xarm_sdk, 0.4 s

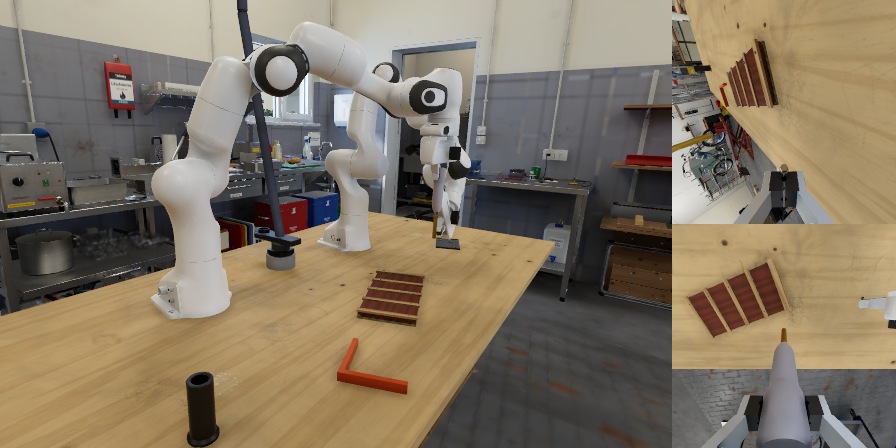R 476 165 344, 1 0 -100, 0 100 0, 34. L 418 357 128, 12 -76 -64, -2 65 -76, 2. Camera 904 -931 464, -57 79 -23, 81 59 2
right.set_servo_cartesian([475.9, 165.1, 344.1, 179.8, 0.4, -179.9])
right.set_gripper_position(367)
left.set_servo_cartesian([418.1, 357.3, 128.2, -130.2, 3.5, -174.2])
left.set_gripper_position(17)

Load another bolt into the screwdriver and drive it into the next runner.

right.set_servo_cartesian([476.3, 165.4, 345.6, 179.9, 0.5, -179.9])
right.set_gripper_position(261)
left.set_servo_cartesian([436.4, 305.9, 131.7, -122.0, -22.4, -157.4])
left.set_gripper_position(0)
